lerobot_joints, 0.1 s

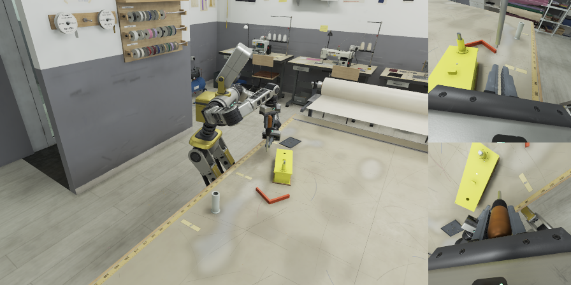R joints 117 46 -88 108 -66 104 -75, 385 -177 316, 2 0 -100, -64 -77 -1, 33. L joints 63 35 -85 108 -64 21 -57, 378 -95 145, 0 -96 -28, -100 2 -7, 7. Torso joints 350. Base. Camera 639 -1623 982, -33 81 -48, 93 38 1
{"right_j1.pos": 116.8, "right_j2.pos": 45.7, "right_j3.pos": -87.7, "right_j4.pos": 107.6, "right_j5.pos": -66.3, "right_j6.pos": 103.9, "right_j7.pos": -75.1, "right_grip.pos": 30, "left_j1.pos": 63.0, "left_j2.pos": 34.5, "left_j3.pos": -85.5, "left_j4.pos": 108.2, "left_j5.pos": -64.4, "left_j6.pos": 20.7, "left_j7.pos": -56.6, "left_grip.pos": 7, "t1.pos": 350.4, "forward.pos": 0.0, "left.pos": 0.0, "turn_left.pos": 0.0}

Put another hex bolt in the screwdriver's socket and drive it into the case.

{"right_j1.pos": 115.1, "right_j2.pos": 50.4, "right_j3.pos": -88.7, "right_j4.pos": 105.5, "right_j5.pos": -71.7, "right_j6.pos": 103.5, "right_j7.pos": -82.8, "right_grip.pos": 0, "left_j1.pos": 69.0, "left_j2.pos": 41.2, "left_j3.pos": -86.5, "left_j4.pos": 110.0, "left_j5.pos": -65.3, "left_j6.pos": 28.6, "left_j7.pos": -58.6, "left_grip.pos": 8, "t1.pos": 350.4, "forward.pos": 0.0, "left.pos": 0.0, "turn_left.pos": 0.0}
